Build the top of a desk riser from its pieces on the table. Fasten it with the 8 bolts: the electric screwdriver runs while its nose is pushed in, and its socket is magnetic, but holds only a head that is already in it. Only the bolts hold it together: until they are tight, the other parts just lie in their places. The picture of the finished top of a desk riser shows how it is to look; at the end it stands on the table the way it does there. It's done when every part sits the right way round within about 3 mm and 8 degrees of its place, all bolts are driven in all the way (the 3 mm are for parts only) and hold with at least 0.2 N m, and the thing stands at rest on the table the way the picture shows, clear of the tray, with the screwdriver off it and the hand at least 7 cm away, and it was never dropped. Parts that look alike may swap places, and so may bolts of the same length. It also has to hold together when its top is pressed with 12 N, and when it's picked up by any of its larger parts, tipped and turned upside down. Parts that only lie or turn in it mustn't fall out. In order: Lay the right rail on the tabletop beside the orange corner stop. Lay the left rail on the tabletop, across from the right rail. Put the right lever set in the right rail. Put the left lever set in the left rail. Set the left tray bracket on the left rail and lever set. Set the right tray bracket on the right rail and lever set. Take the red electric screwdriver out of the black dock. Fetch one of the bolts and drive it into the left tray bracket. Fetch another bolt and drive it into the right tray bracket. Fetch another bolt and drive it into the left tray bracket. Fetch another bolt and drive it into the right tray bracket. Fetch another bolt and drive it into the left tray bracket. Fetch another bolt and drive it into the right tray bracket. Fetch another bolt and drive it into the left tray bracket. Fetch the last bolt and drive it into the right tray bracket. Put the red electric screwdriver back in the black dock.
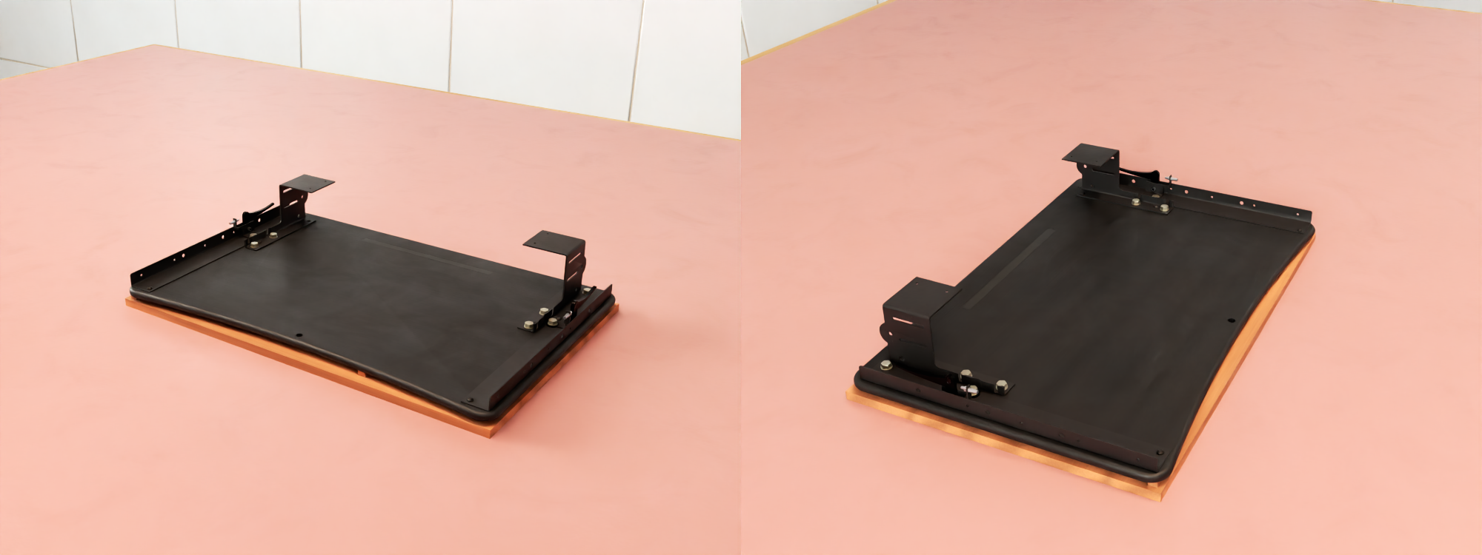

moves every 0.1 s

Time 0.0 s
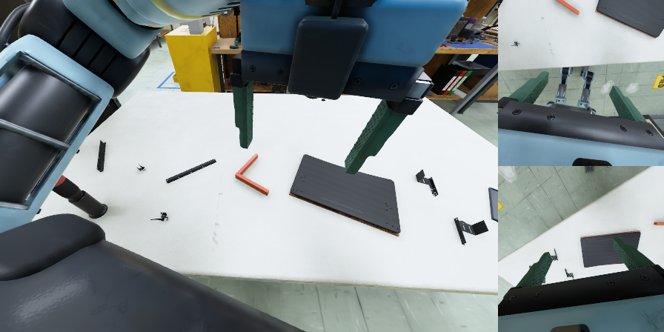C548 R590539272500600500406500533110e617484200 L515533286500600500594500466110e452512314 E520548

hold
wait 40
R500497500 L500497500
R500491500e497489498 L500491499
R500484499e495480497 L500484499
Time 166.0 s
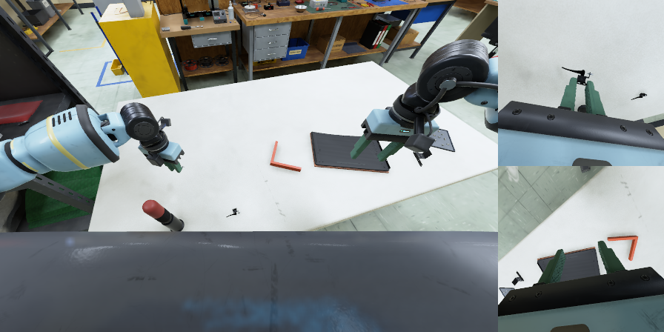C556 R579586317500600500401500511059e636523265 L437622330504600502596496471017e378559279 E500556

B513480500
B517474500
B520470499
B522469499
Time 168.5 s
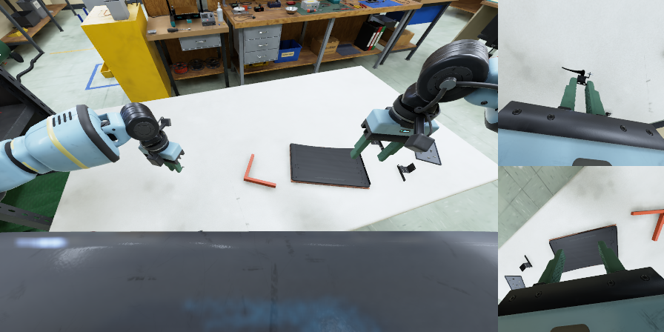C556 R579587317500600500401499511059e635523264 L437622330504600502596496471017e378559278 E500556

R493500500500500503500 L508497499502504498500
R485499501500499506500 L515494497504508495500
R478498501501499509503 L523492496506514492500
R471497501501498511500 L531490495508518490500
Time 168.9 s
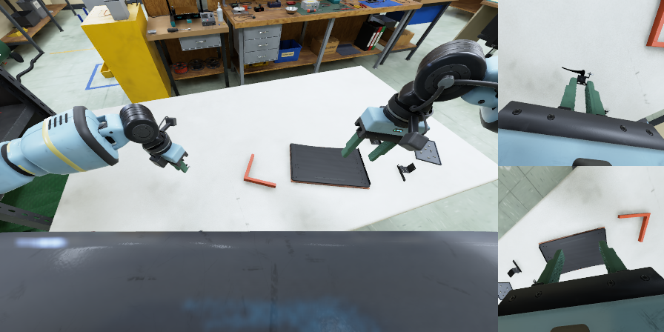C556 R571586317489599501401489510062e635524265 L445619329514599508589491455017e377559277 E500556

R465497501501498513497 L538487493509520489500
R463497501501498514500e496501507 L540486493510521488500
R463497500501498515497 L541486493510522487500
R462496499501498515500 L540487492510523487500
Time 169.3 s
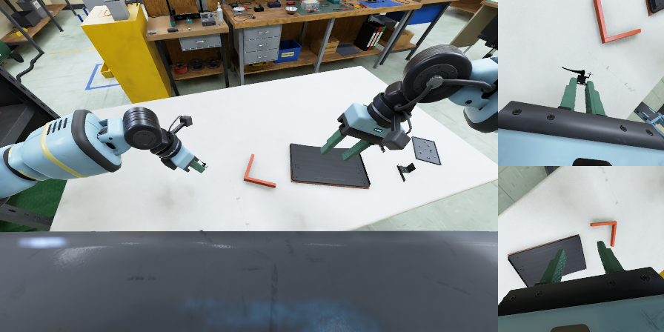C556 R555585317468595502405468506056e633525269 L463613325536592514567485427017e378561277 E500556

R463496499500498515500 L541487491510523487500e505504504
R463495500501498515500 L540486491510522488500
R463495501501498515497e494503510 L540485491510522488500
R463494501501498515496 L539484490509522487500e509507507
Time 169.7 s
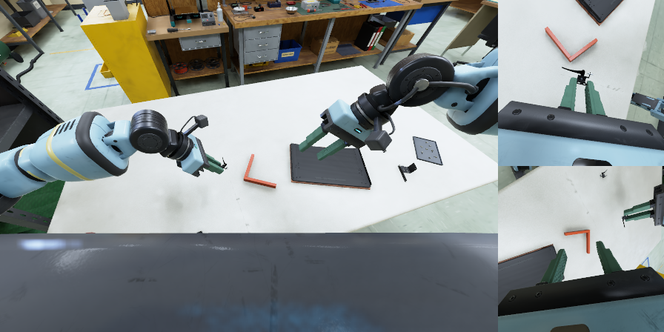C556 R540582316450587501413450503053e630526272 L479607321554583512539488409017e380563279 E500556

R463495500501498514500e493508511 L539485489509522487500
R464495501501499514500 L536483492510520488500
R467506500500499512500 L531493490507517490500
R468506501501499510500 L523490494506513492500
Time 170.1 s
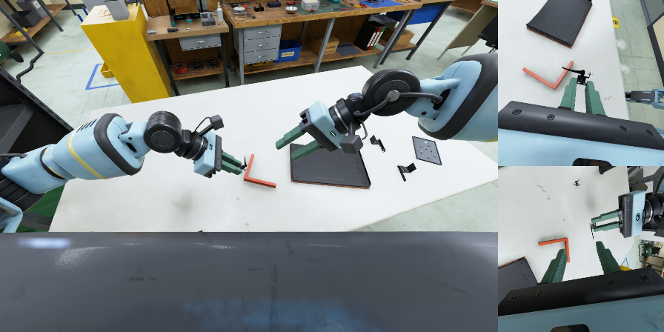C556 R522582317433574501426433500052e627530278 L496601317571570502506497400017e386566283 E500556

R470512499500499506500 L514495495504508495500
R474515500500499503500e485505516 L507497498502504497500
R480517500
R486514500 L501500500
